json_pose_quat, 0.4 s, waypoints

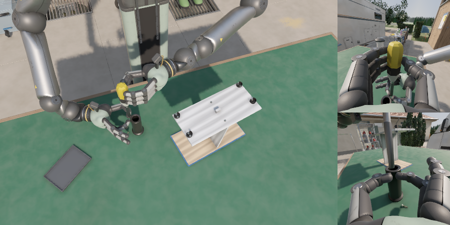R 435 -216 852, 46 89 3, 89 -46 -1, 5, tips 0 -12 128, 23 78 145, 0 11 130, -23 83 143. L 432 -211 1022, 30 -95 1, -95 -30 0, 26, tips 0 24 145, 23 -20 146, 0 -20 146, -23 -20 147. Base. Camera 863 -233 1634, -46 18 -87, 33 94 2
{"right": {"position": [0.435, -0.216, 0.852], "rotation": [0.373, -0.597, -0.359, -0.613], "gripper": 0.005, "thumb": [0.000, -0.012, 0.128], "index": [0.023, 0.078, 0.145], "middle": [0.000, 0.011, 0.130], "ring": [-0.023, 0.083, 0.143]}, "left": {"position": [0.432, -0.211, 1.022], "rotation": [0.420, 0.567, -0.417, 0.573], "gripper": 0.026, "thumb": [0.000, 0.024, 0.145], "index": [0.023, -0.020, 0.146], "middle": [0.000, -0.020, 0.146], "ring": [-0.023, -0.020, 0.147]}, "base": [0.000, 0.000, 0.000]}

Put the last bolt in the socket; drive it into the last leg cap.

{"right": {"position": [0.435, -0.216, 0.853], "gripper": 0.003, "middle": [0.000, 0.009, 0.131], "ring": [-0.023, 0.082, 0.144]}, "left": {"position": [0.432, -0.210, 1.034], "rotation": [0.421, 0.566, -0.417, 0.574], "gripper": 0.011, "thumb": [0.000, 0.000, 0.135], "index": [0.023, -0.007, 0.142], "middle": [0.000, -0.006, 0.142], "ring": [-0.023, -0.005, 0.142]}}
